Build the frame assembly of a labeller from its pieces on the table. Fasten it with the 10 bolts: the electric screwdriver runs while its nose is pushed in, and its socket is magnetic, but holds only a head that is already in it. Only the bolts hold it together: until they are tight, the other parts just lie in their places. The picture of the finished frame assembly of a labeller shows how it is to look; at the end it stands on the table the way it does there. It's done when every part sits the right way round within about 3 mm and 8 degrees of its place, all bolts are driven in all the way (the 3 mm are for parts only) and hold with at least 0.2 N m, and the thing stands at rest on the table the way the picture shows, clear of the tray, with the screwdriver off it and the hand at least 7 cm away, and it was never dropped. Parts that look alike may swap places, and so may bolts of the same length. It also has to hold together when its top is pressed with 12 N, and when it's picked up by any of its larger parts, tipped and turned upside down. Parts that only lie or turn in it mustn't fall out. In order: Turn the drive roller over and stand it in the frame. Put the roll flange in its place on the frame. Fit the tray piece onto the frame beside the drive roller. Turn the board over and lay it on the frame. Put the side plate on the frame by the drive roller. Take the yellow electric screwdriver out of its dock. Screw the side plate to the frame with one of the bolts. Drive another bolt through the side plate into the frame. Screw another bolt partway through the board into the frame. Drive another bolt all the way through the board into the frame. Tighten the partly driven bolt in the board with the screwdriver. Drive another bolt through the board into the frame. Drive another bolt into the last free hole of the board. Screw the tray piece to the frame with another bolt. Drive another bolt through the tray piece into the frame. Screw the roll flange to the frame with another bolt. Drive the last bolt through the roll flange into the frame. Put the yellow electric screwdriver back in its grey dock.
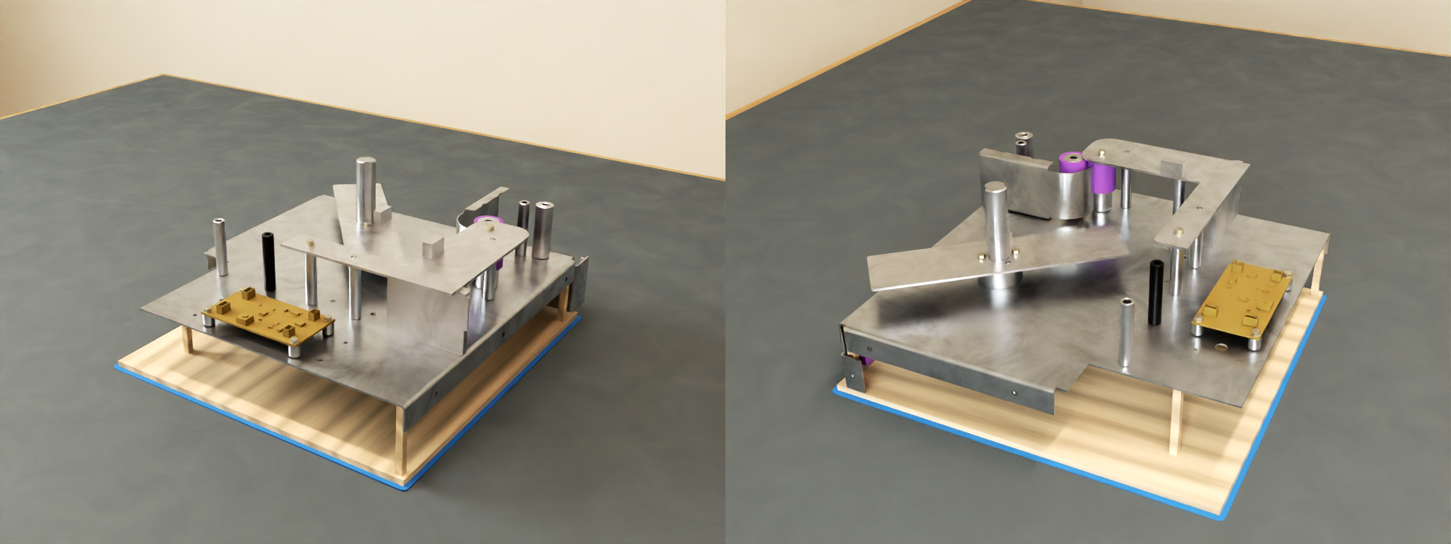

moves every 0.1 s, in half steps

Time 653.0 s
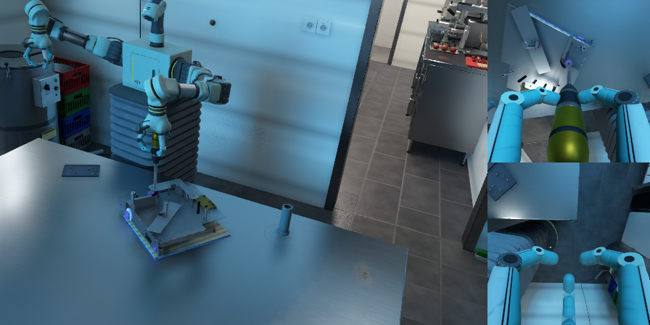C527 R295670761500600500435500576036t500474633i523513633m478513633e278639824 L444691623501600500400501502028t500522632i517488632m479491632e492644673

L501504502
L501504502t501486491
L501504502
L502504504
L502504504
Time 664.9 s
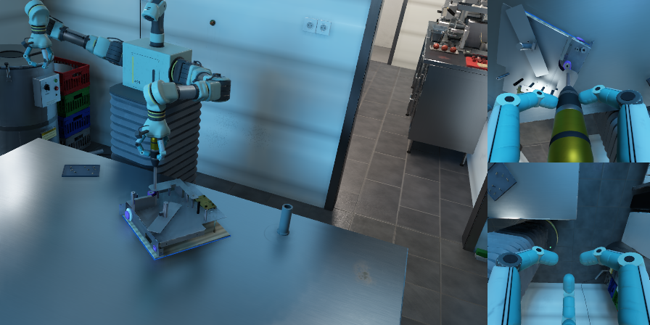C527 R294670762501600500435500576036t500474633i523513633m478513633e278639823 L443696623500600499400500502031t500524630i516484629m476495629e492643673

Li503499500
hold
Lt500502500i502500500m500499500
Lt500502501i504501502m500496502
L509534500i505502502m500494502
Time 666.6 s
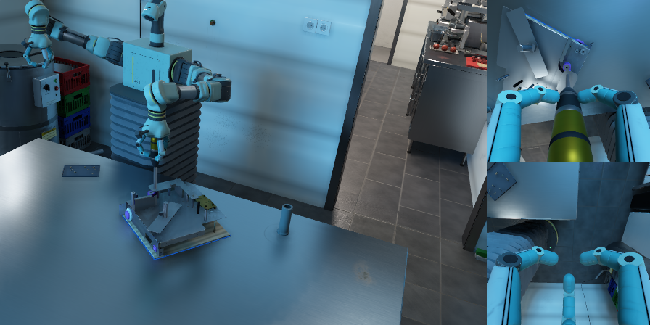C527 R294670762501600500435500576036t500474633i523513633m478513633e278639823 L442696623499600498400499502032t500523633i520489633m477487633e493644673

Lt500498498i494503497m507504497
Lt500490494i486508490m516510490
Lt500483490i478512482m524514482
L507534501t500484490i478513481m524514481
hold
L507536501
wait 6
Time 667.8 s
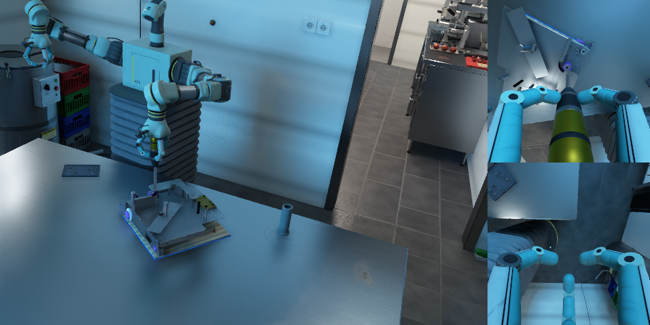C527 R294670762501600500435500576036t500474633i523513633m478513633e278639823 L442696623499600498400499502028t500521632i519489632m479488632e493644673

hold
hold
Le502504499
hold
hold
hold
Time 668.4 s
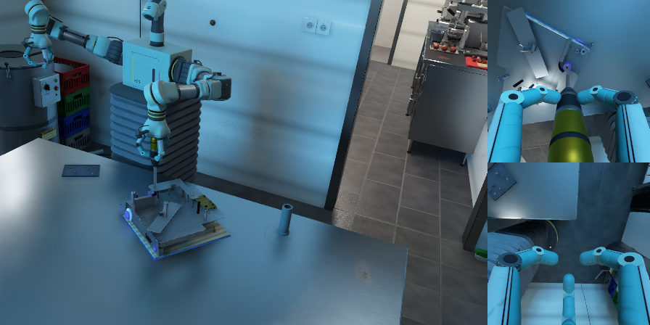C527 R294670762501600500435500576036t500474633i523513633m478513633e278639823 L442696623499600498400499502028t500521632i519489632m479488632e493642673

hold
hold
hold
hold
hold
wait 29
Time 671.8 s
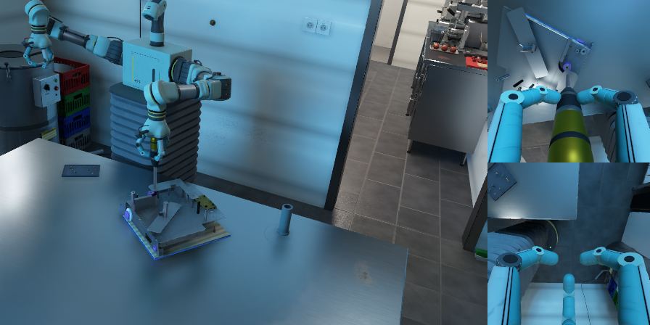C527 R294670762501600500435500576036t500474633i523513633m478513633e278639823 L442696623499600498400499502028t500521632i519489632m479488632e493642673

hold
hold
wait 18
L509532500
L510528502
L508518503
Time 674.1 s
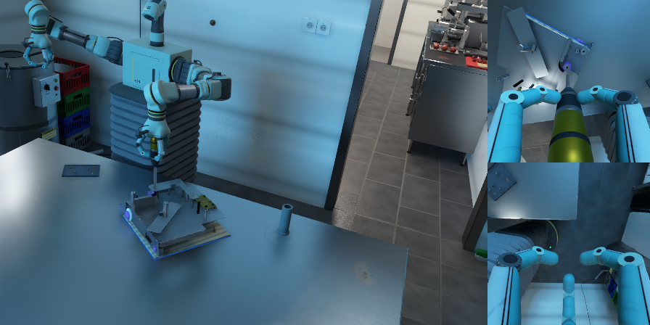C527 R294670762501600500435500576036t500474633i523513633m478513633e278639823 L442696623499600498400499502028t500521632i519490632m479488633e493642673

L507508501
L507496501
L505482502
L500468509500502500500
L491458518500504500500
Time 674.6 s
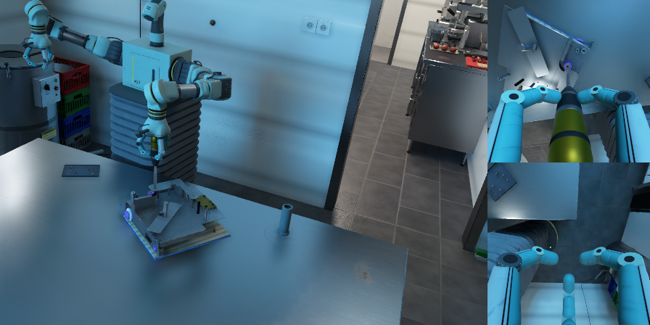C527 R294670761501600500435500576036t500474633i523513633m478513633e278639824 L443694623499600499400499502028t500522632i519490633m479489633e493641674

L468454537500510500500t500484489
L443464559500518500500
L422488575500524500500
L412506582500526500500
L408522587502528499500
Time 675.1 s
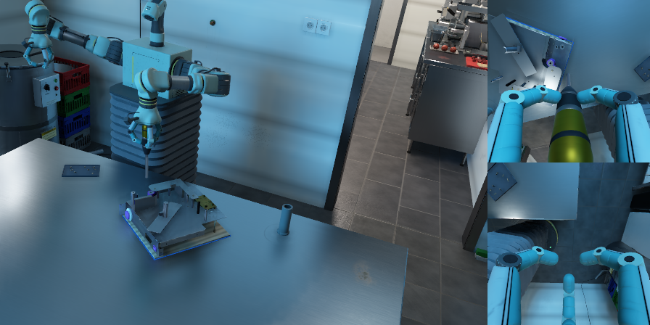C527 R295669762500600500435500576036t500474633i523513633m478513633e278639824 L433689632499600499401499513028t500522632i519490633m480489633e490638673

L404528589503530501500
L405530590503530501500
L404530589501528502500
L405532590501528502500
L405532590501528502500
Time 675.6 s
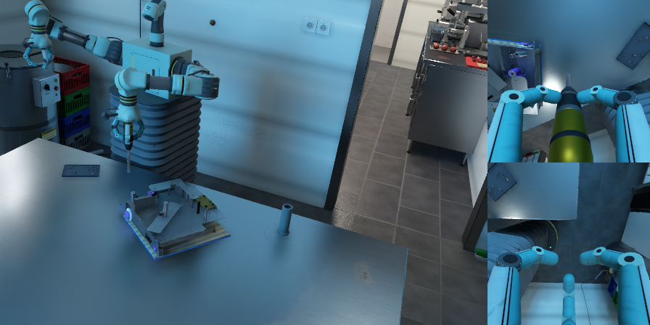C527 R295670761501600500435500576036t500474633i523513633m478513633e278639824 L413695650499600500406499533028t500522632i519490633m480489633e480641670

L407532589501530502500
L406532588502530504500
L406532588502530504500
L407534589502528504500
L407534589501528502500
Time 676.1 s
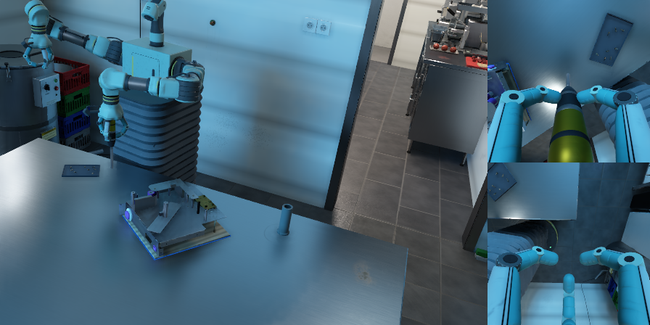C527 R294670761501600500435500576036t500474633i523513633m478513633e278639824 L390704671498600501416498555028t500522632i519490633m480489633e462645667

L407534589501528502500
L407534589501530502500
L407532589499530503500
L410530586499528503500
L414528581499526503500
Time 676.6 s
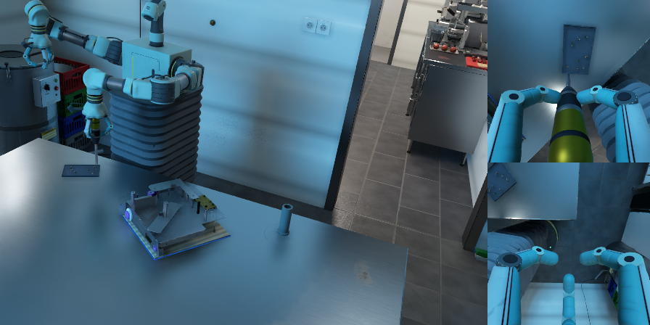C527 R294670762501600500435500576036t500474633i523513633m478513633e278639824 L370712689498600501430497571028t500522632i519490633m480489633e439649669

L432522565501522502500
L453516547501516502500
L475508526
L490502512501504502500
L500498504
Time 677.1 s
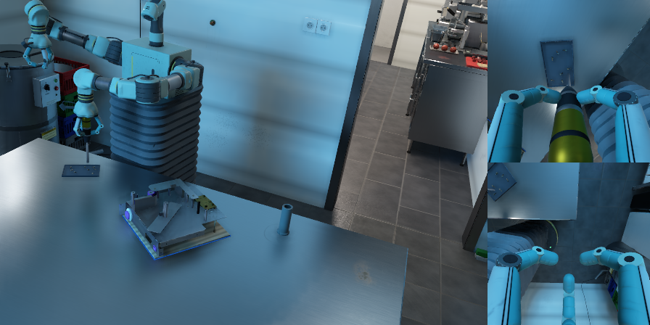C527 R294670762501600500435500576036t500474633i523513633m478513633e278639824 L359716698497600502438497578028t500522632i519490633m480489633e427652673

hold
hold
hold
hold
hold
hold
hold
hold
hold
hold
hold
hold
hold
hold
hold
hold
hold
hold
hold
hold
Lm523513481
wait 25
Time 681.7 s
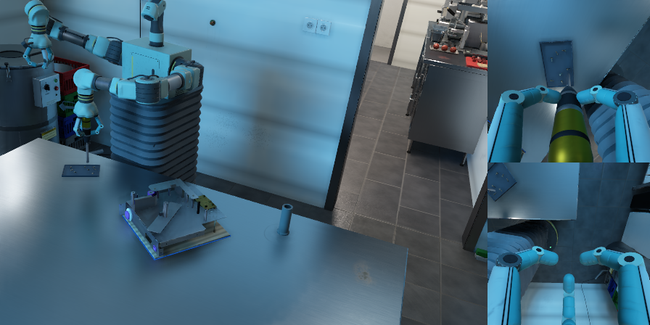C527 R294670762501600500435500576036t500474633i523513633m478513633e278639824 L359716699497600502438496578028t500522632i519490633m480489633e427652673

Le500512500
Le499528498
Le499546498
Le497552499
Le496554502
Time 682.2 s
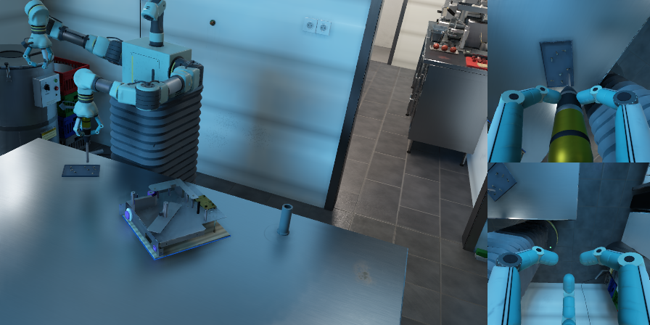C527 R294670761501600500435500576036t500474633i523513633m478513633e278639824 L359716699497600502438496578028t500522632i519490633m480489633e427657673

Lm523512481
hold
hold
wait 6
L503496501
L500500500
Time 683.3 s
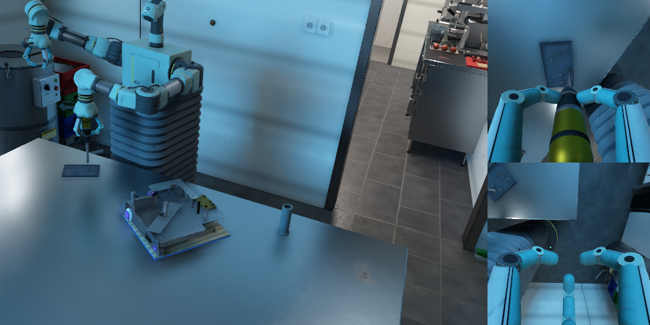C527 R294670762501600500435500576036t500474633i523513633m478513633e278639824 L359716699497600502438496578028t500521632i519490633m480489633e427662673

L496502500
L495504498
L495504498
L495506498
L495506498498500501500
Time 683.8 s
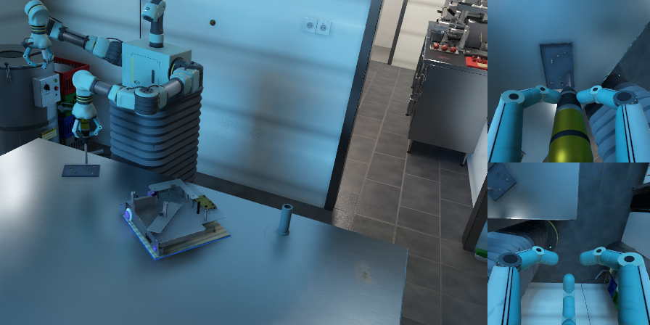C527 R294670761501600500435500576036t500474633i523513633m478513633e278639824 L358718698497600502438496578028t500521632i519490633m480489633e426663673

L495506498
L496506500
L498504501
L501504502
L503502501
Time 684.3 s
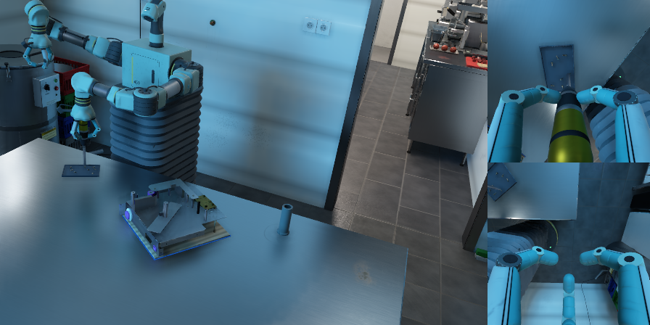C527 R294670762501600500435500576036t500474633i523513633m478513633e278639824 L356720698497600502438497578028t500521632i519490633m480489633e425664674

L503502501
L503502501
L503502501
L504502503
L504502503
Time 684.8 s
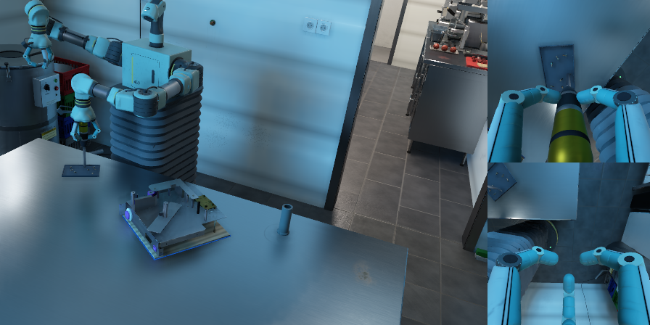C527 R294670761501600500435500576036t500474633i523513633m478513633e278639824 L356721698497600502438497578028t500521632i519490633m480489633e425665674

L503502501
L503496501
hold
hold
hold
hold
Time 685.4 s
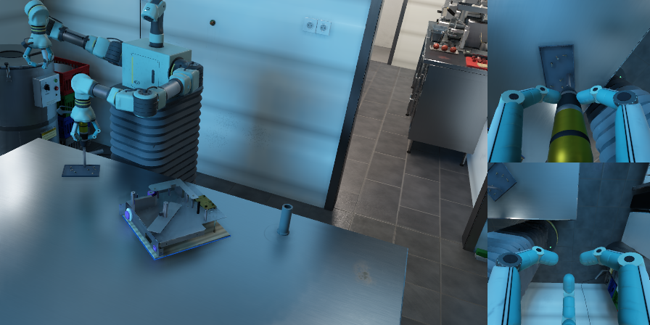C527 R294670761501600500435500576036t500474633i523513633m478513633e278639824 L356721698497600502438497578028t500521632i519490633m480489633e425665674

hold
hold
hold
hold
hold
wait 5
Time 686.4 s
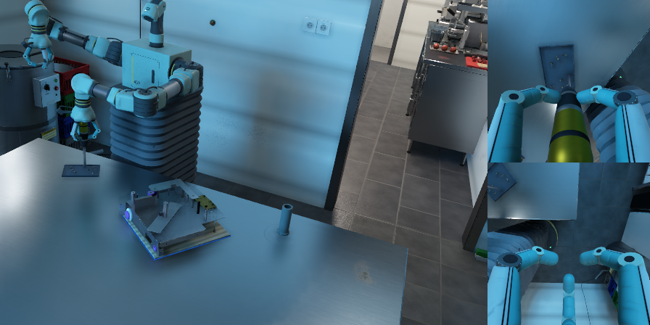C527 R294670762501600500435500576036t500474633i523513633m478513633e278639824 L356721698497600502438497578028t500521632i519490633m480489633e425665674

hold
hold
hold
hold
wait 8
L505498502500482500500
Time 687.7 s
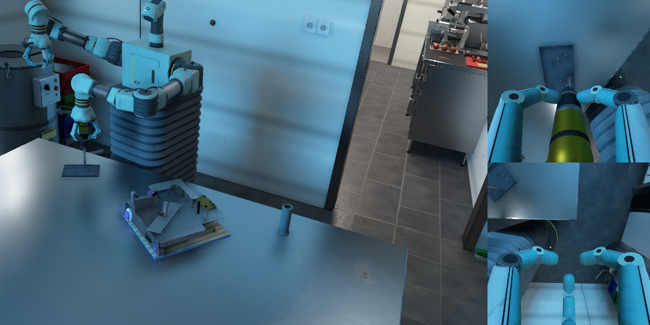C527 R294670762501600500435500576036t500474633i523513633m478513633e278639824 L356721698497600502438497578028t500521632i519490633m480489633e425665674

L506498503500456500500
L508498503500432500500
L509498504500420500500
L507498505500416500500
L507498505500416500500t500484488e497530504
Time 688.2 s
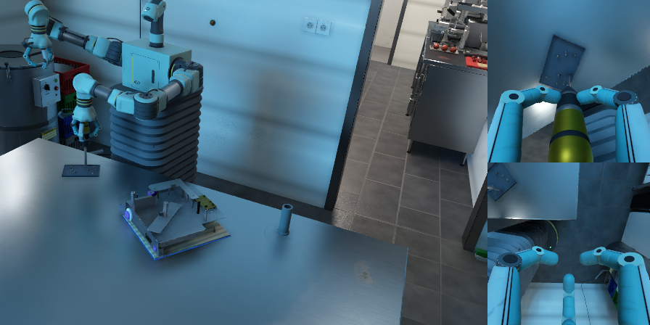C527 R294670762501600500435500576036t500474633i523513633m478513633e278639824 L357721698496600500408497539028t500521632i519490633m480489633e425668674

L505496506500416500500
L505496506500416500500
L505496506500416500500
L505496506500416500500
L505498509500416500500e492512506
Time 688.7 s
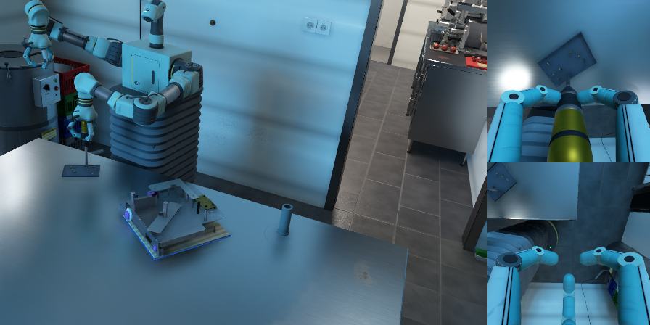C527 R294670761501600500435500576036t500474633i523513633m478513633e278640823 L358721699497600498402497479028t500521632i519490633m480489633e425673675

L503498510500416500500e491500505
L498498505500432500500
L489498501
L478496496
L465496494m523513481
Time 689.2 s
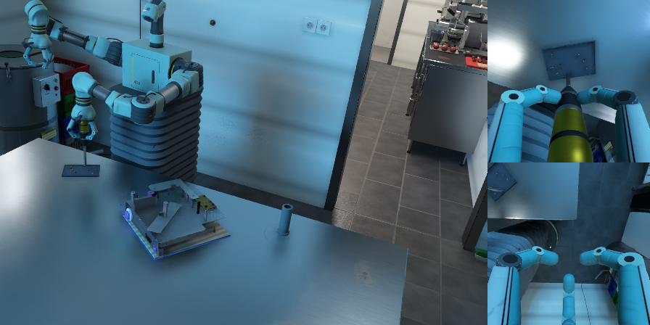C527 R294670762501600500435500576036t500474633i523513633m478513633e278640823 L356721700498600497416497445028t500521632i519490633m480488633e422673676

L455496492
L452496491
L450496490498500501500
L450496490
L455496492
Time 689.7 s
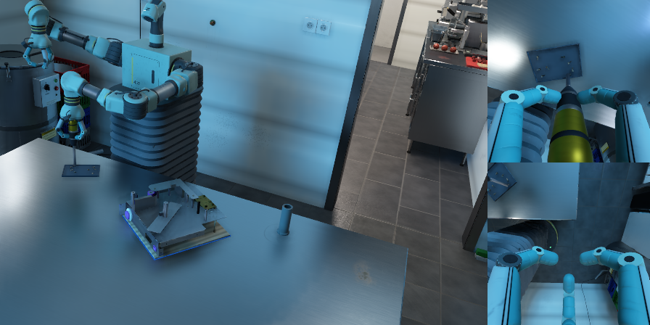C527 R294670762501600500435500576036t500474633i523513633m478513633e278640823 L345721698499600497416497445028t500521632i519490633m480489633e414671680

L465498494
L478498496499514503500
L488498499501538502500
L496498502501560502500
L501498502501572502500
